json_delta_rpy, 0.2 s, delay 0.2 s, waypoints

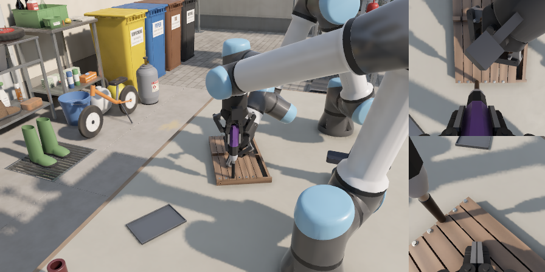R 382 60 812, 22 59 -77, 94 -34 1, 0. L 354 129 946, 0 -2 -100, -90 -44 1, 27. Camera 72 1046 1454, 34 -82 -47, -93 -38 -2

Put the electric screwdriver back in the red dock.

{"right": {"position": {"x": -0.3, "y": -0.5, "z": -19.8}, "rotation": {"roll": -1.5, "pitch": 1.0, "yaw": -0.5}}, "left": {"position": {"x": -0.6, "y": 0.2, "z": -3.1}, "rotation": {"roll": -0.1, "pitch": 0.1, "yaw": 0.0}, "grip": 0.21}}
